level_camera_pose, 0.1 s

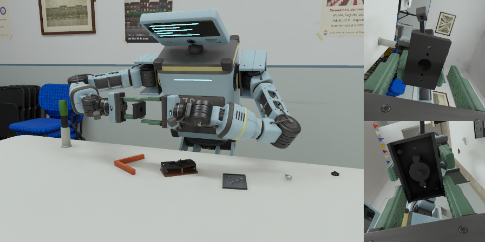R -152 173 1066, 95 0 -32, 0 100 0, 50. L -132 173 1033, -95 0 30, 0 -100 0, 70. Base. Camera 397, 0 20 98, 100 0 0
R462543517595500468500600500050 L467543508405500530500400500070 B500500500

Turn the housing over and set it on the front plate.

R462543517595500468500600500035 L465543509405500530500400500070
